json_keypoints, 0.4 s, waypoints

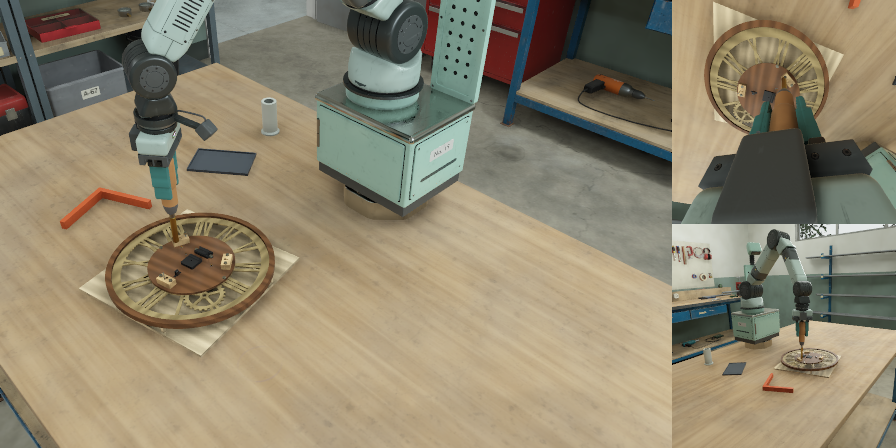R 456 -135 176, 0 -5 -100, -74 -67 3, 34. Camera 889 698 791, -57 -54 -62, -70 71 2
{"arm": {"points": [456.0, -129.4, 296.0, 476.5, -117.3, 175.3, 436.3, -153.5, 177.0]}}

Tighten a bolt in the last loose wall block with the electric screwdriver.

{"arm": {"points": [456.9, -124.8, 294.3, 464.0, -126.5, 174.1, 449.1, -140.0, 175.1]}}
